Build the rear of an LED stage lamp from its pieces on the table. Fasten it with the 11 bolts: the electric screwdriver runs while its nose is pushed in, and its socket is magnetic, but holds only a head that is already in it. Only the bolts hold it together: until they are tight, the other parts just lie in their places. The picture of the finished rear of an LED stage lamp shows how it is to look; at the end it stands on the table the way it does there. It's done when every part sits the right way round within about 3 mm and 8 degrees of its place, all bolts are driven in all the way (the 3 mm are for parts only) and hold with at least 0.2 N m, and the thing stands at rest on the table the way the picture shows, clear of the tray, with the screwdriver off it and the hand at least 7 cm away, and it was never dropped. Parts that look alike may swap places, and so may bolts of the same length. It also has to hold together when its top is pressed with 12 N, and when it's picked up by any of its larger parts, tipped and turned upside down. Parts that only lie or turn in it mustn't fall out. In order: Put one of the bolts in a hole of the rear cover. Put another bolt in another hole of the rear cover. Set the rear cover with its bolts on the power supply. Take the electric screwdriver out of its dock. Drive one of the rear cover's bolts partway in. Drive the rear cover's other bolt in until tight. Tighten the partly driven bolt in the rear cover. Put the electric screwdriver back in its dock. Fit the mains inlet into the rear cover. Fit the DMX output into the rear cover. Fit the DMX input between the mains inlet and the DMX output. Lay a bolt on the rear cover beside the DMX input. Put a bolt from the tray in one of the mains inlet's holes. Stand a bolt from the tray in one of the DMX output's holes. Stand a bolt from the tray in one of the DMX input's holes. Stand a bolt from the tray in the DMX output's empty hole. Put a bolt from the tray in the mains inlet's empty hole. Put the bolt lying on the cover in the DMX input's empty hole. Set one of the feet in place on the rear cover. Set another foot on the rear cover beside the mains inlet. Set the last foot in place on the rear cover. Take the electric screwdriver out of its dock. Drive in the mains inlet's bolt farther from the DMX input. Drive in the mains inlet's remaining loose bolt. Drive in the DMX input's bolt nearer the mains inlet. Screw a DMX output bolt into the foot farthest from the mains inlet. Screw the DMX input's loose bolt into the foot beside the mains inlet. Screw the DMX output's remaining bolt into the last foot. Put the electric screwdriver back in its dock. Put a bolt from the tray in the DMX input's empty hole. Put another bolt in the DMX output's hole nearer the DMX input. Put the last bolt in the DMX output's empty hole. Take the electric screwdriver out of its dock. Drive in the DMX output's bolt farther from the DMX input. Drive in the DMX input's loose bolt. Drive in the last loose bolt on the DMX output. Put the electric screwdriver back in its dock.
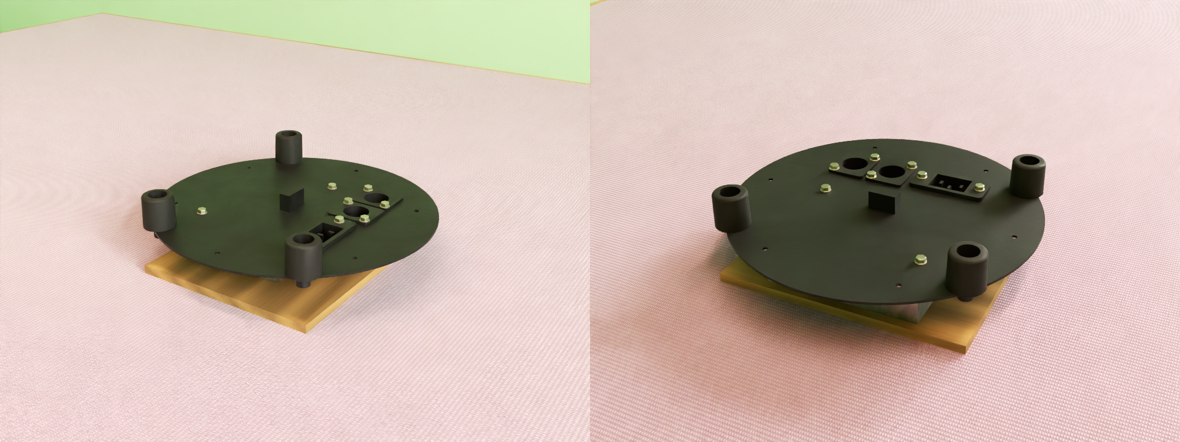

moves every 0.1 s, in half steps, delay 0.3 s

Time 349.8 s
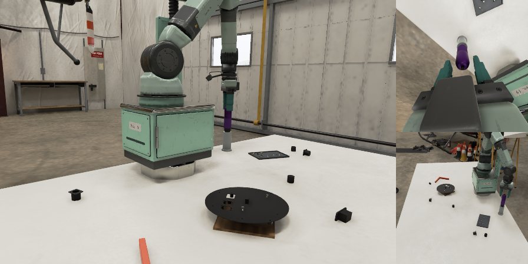C511 R538536571501600500513500401052e524414521

R500516500
hold
hold
hold
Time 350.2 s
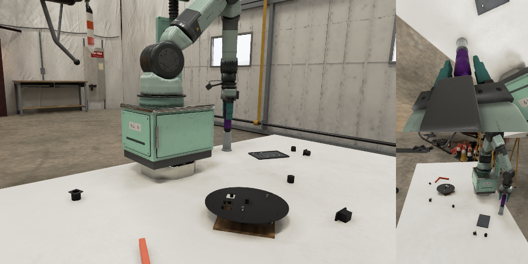C511 R538543571501600500513500401052e526418524

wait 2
R500500500500500500460
R500500500500500500460
R500500500500500500460
R500500500500500500460
R500500500500500500490
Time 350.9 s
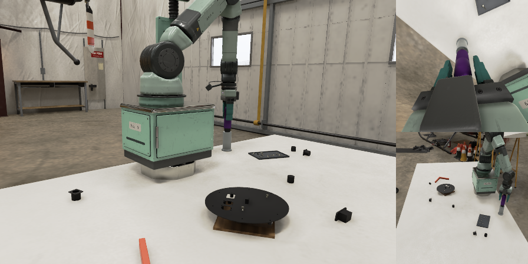C511 R538543571501600500513500401050e526418525

R500500500500500500490
R500500500500500500490
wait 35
Re512506491
Re521510483
hold
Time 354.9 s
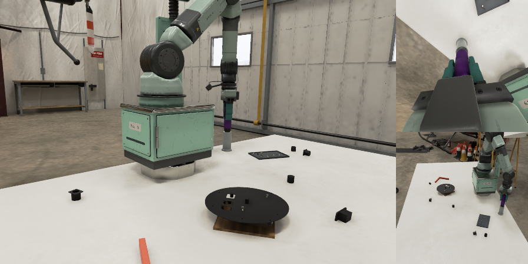C511 R538543571501600500513500401034e526418525

Re514506489
hold
hold
hold
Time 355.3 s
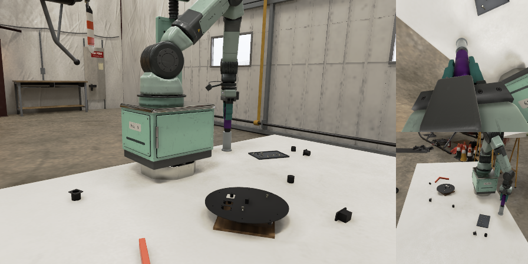C511 R538543571501600500513499401034e529419522

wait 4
R500490500
R498474500
R500448502
R502422502
R506406498
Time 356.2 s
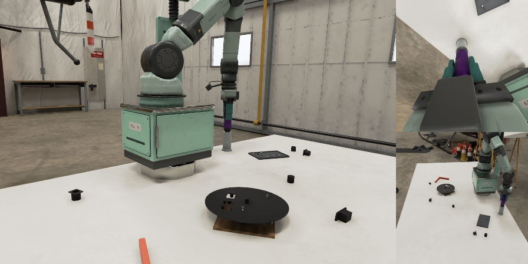C511 R538542571501600500513500401034e529418520

R512400493500502500500
R525414481500506500500
R543434468500510500500
R560458451500512500500
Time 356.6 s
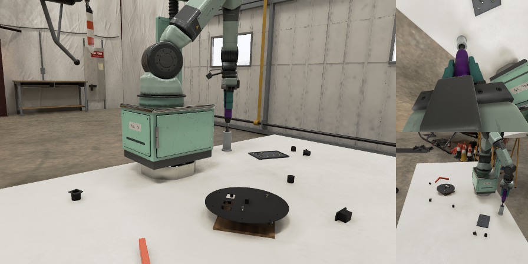C511 R538525571501600500513500401034e522410511

R573478437500516500500
R575490427500518500500
R571494423500518500500e512502455
R568496417500518500500
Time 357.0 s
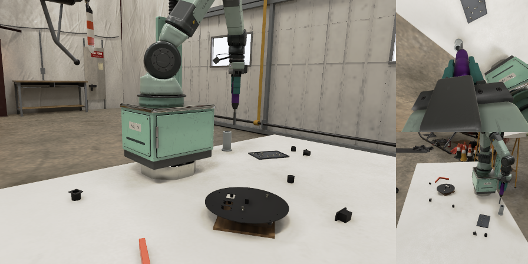C511 R549513563501600500505500400034e519406502

R562498413500516500500
R558498409500518500500
R554498408500518500500
R548500404498518500500
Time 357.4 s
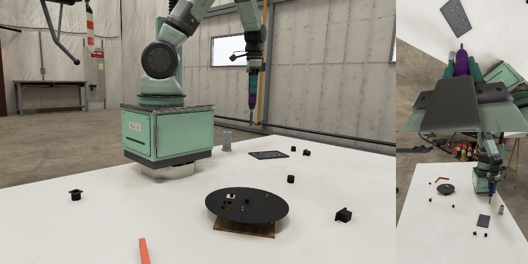C511 R564512545500600500492500400034e521406492

R542500404498516500500
R538500398500518498500
R531500397500518498500
R522502399500516500500
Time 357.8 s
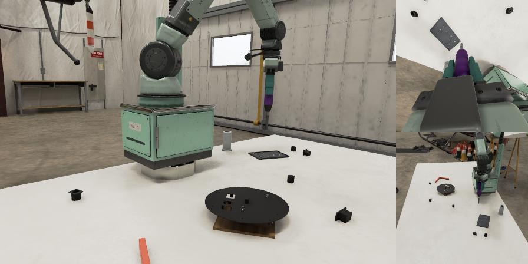C511 R575512525500600500479500402034e521406484

R518502397500516500500
R511504395498516500500
R507504392498516500500e488504456
R501504392500518500500
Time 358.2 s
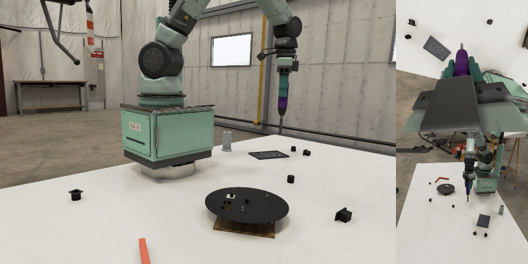C511 R581513500500600500465500406034e519406476

R495506394500518500500
R489508394500516500500
R483508395500516500500
R475506397500516500500
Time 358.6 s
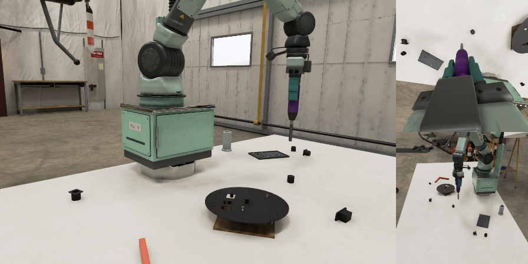C511 R582514480500600500455500411034e516407467

R472506399498516500500
R468508399498516500500
R462510402500516500500
R454510404500516500500
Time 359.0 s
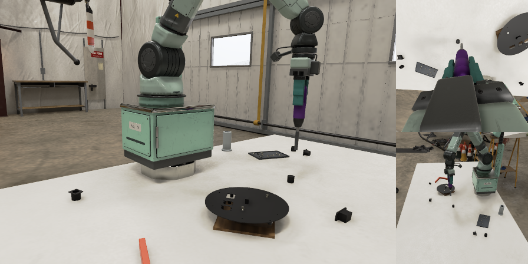C511 R577516457500600500444500417034e512407459

R450508408500516500500
R444508410500516500500
R440508415500516500500e469504467
R436510417498516500500
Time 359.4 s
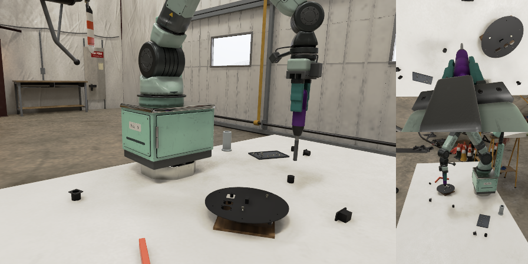C511 R568518436500600500435500424034e507408452

R432510419498516500500
R429510425500516500500
R425512429500516500500
R423516433500516502500
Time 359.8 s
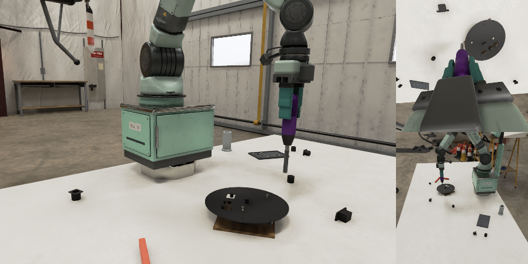C511 R553521415500600499425500434034e500408446

R429518443500514502500
R440520453500510500500
R457518468500506500500
R475514481498504500500
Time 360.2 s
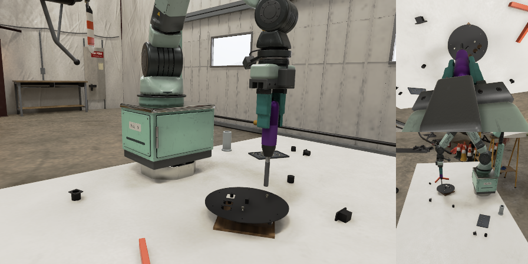C511 R539524402500600500419500442034e493409440

R492508492498502500500
R498504498
hold
hold
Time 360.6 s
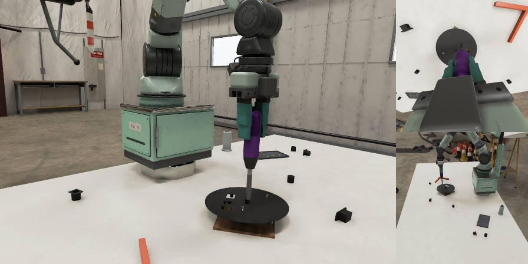C511 R531528396500600499416500446034e491411437

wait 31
R500498502
R498502506
R494508510
R493512512
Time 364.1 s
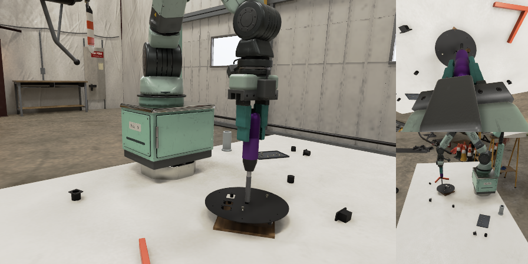C511 R531529396500600499416499446034e492411437

R494512510
R496510510
R498508506
hold
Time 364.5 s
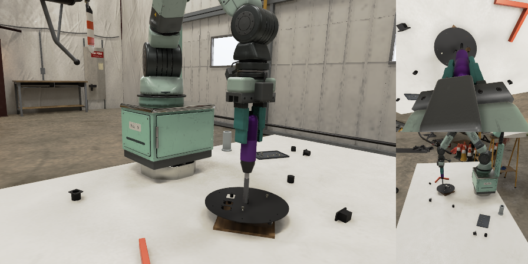C511 R530531398500600499416499446034e492411437

hold
hold
hold
hold
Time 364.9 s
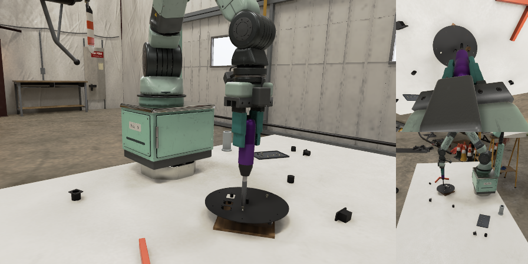C511 R529532399500600499416499446034e492411437

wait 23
R498500500
R498502500
R498504500
hold
R500502502
R500504500
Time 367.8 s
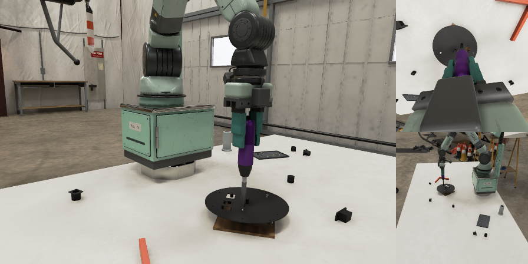C511 R529533399500600499416499446034e492412437

R500498500
hold
hold
hold
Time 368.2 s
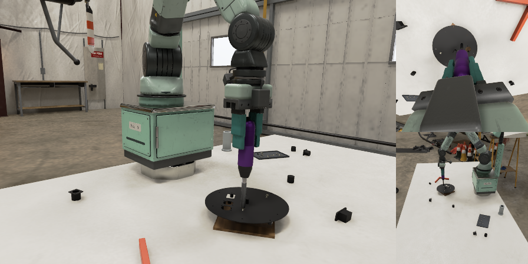C511 R529533399500600499416499446034e492412437

hold
hold
hold
hold
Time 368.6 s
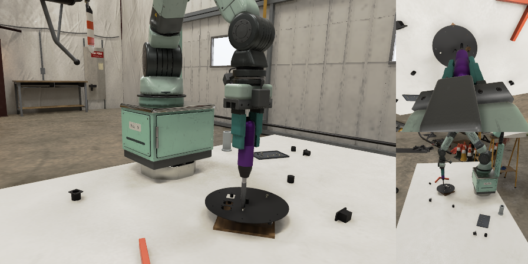C511 R529533399500600499416499446034e492412437

R500502500
R500506500
R500510500
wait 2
R500506500
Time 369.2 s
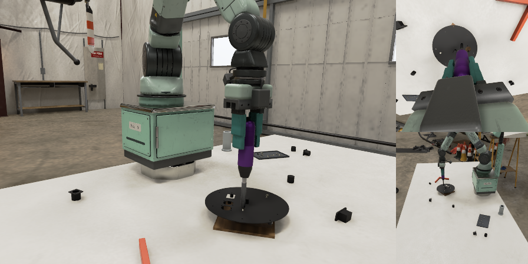C511 R529534399500600499416499446034e493412436

R500506500
R500508500
hold
hold
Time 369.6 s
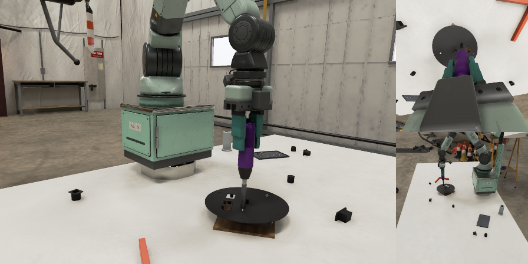C511 R529534399499600499416499446034e493412436

R500506500
R500508500
hold
R498508500
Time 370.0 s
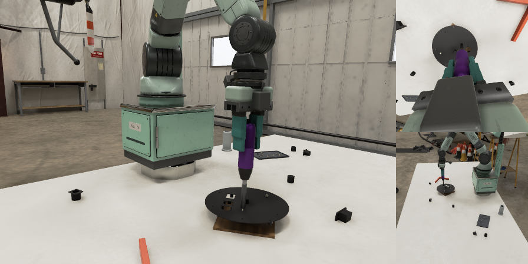C511 R529535399499600499416499446034e493412436

hold
hold
R500508500
hold
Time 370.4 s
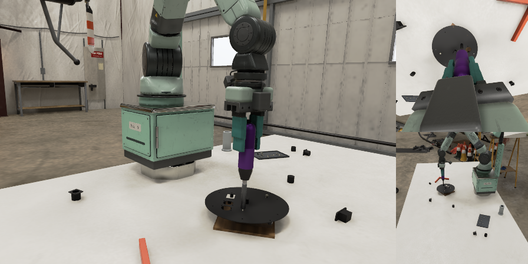C511 R529535399499600499416499446034e493413436

hold
hold
Re525498511
hold
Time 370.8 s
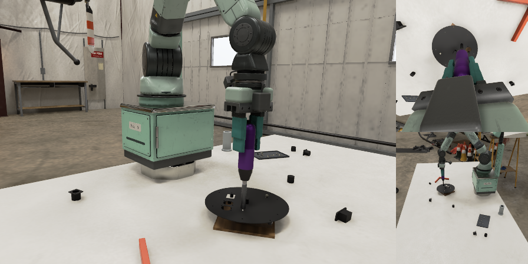C511 R529535399499600499416499446034e493413436

hold
hold
R498508500
hold
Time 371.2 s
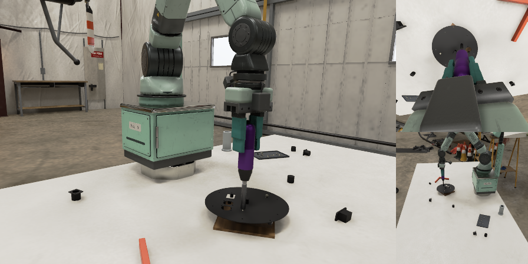C511 R529535399499600499416499446034e496412437

hold
hold
hold
hold
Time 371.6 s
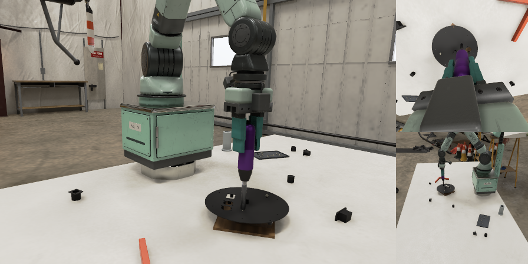C511 R529535399500600499416499446034e496412437

hold
hold
hold
R500504500
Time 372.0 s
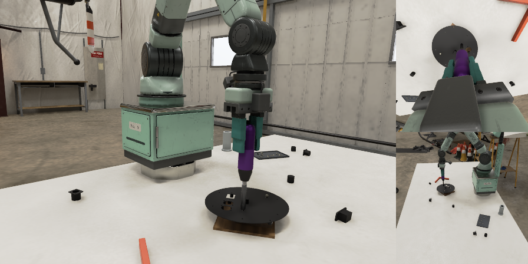C511 R529535399500600499416499446034e496412437

R500496500
R500488502
R498482502
R500476500
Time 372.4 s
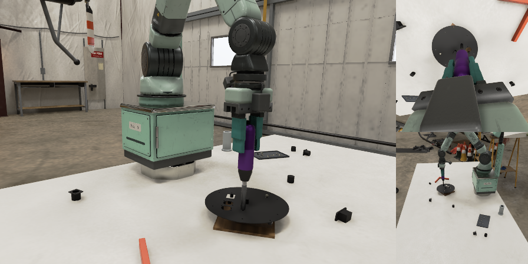C511 R529535399499600499416499446034e496412438

R500480500
R500486500
hold
hold
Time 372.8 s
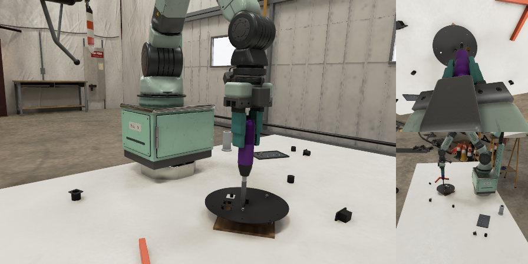C511 R529532399500600499416499446034e495410440

hold
hold
hold
hold
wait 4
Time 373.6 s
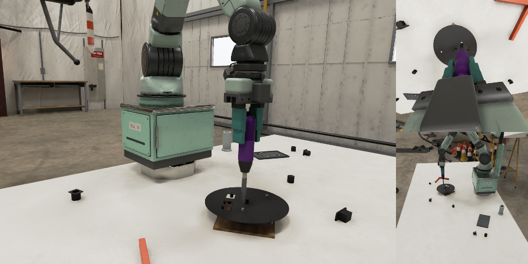C511 R529531400500600499416499446034e494410440

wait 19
R502496502
R506494506
R515490513
R529490529
R544492544
R556498554
R558504555
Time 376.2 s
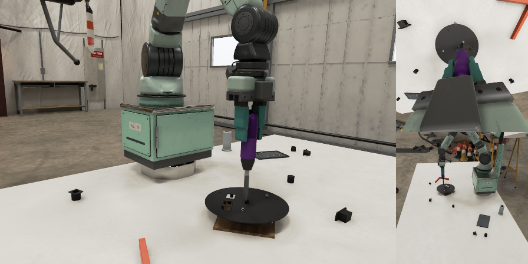C511 R534529404500600499416499446034e496409442

R548510550
R536512536
R521512519
R510508508
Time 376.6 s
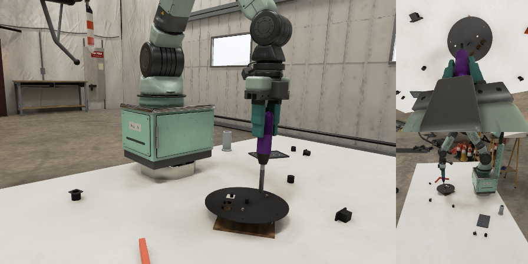C511 R545531415500600499416499446034e503409447

R504502504
hold
hold
hold
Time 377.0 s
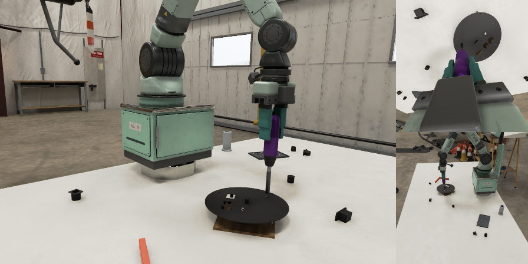C511 R547532417500600499416499446034e506410447

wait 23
R500500500
R498502500
R498502502
R498502500
R500504500
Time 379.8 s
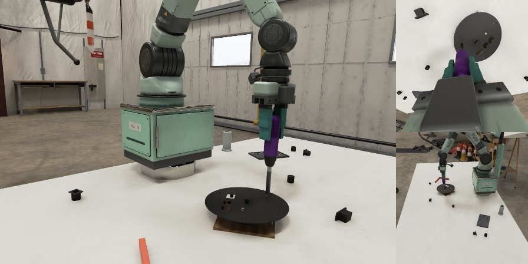C511 R547533417500600499416499446034e506410447

R500504500
R500502500
R500502500
R500498500
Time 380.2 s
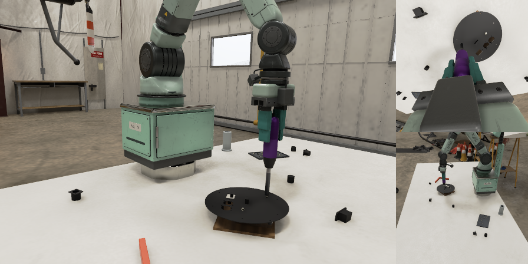C511 R547534417500600499416499446034e506410446

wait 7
R500502500
R500506502
R500510502
hold
hold
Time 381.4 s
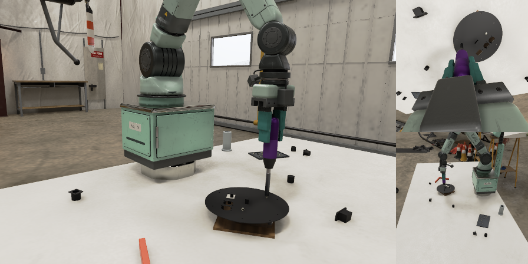C511 R547534417500600499416499446034e507410446

hold
R500508500
hold
hold
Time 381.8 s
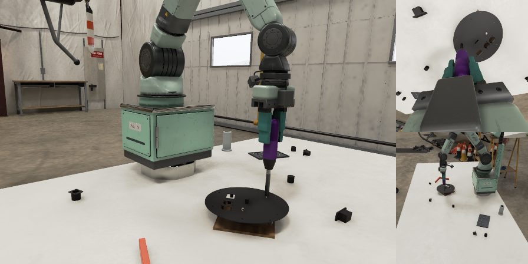C511 R547534417499600499416499446034e507411446

R500508502
hold
hold
R500508500
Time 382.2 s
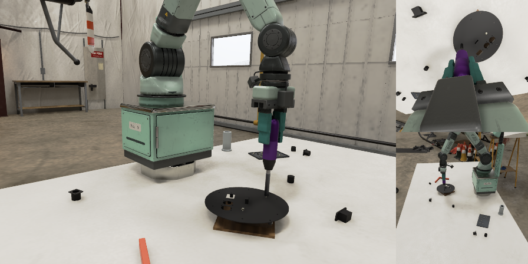C511 R547535417499600499416499446034e507411446

hold
hold
hold
hold
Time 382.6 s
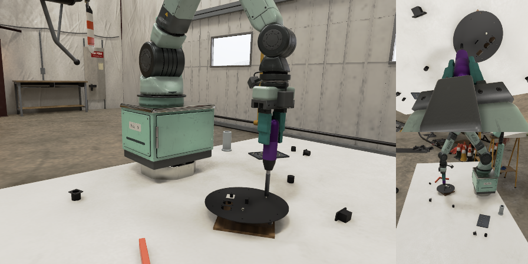C511 R547535417499600499416499446034e507411446

R500508500
hold
hold
hold
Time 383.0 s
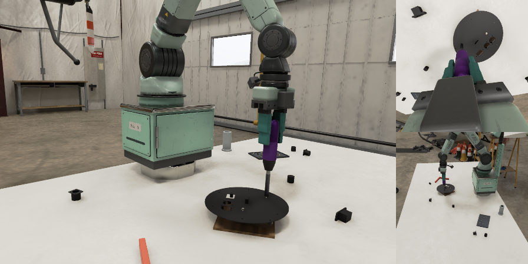C511 R547535417499600499416499446034e507411446

hold
Re519502513
hold
hold
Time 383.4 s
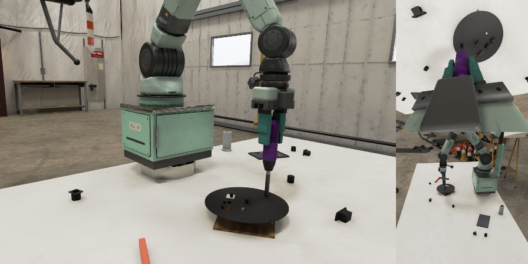C511 R547535417499600500416499446034e507411446

R500508502
hold
hold
R500508500
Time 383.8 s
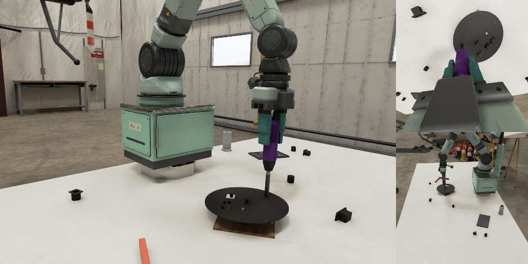C511 R547535417499600500416499446034e509411448

hold
hold
hold
hold
